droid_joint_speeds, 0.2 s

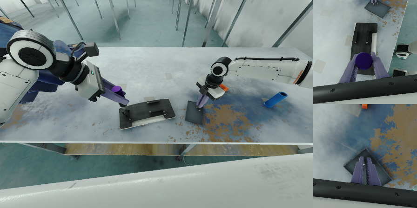R joints 88 52 -109 93 88 -71 112, 479 -305 25, 0 0 -100, -94 -33 1, 9. L joints 55 43 -42 121 81 -91 -6, 431 99 200, 18 -47 -86, -94 -35 0, 37. Torso joints 334. Base. Head -6 54. Camera 143 -8 533, 59 -6 -81, -10 -99 0

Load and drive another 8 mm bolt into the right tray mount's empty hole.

[-0.04, -0.02, 0.00, -0.03, -0.02, 0.03, 0.04, 0.86, 0.00, 0.00, 0.00, 0.00, 0.00, 0.00, 0.00, 0.99, 0.000, 0.000, 0.000, 0.00, 0.00, 0.00]
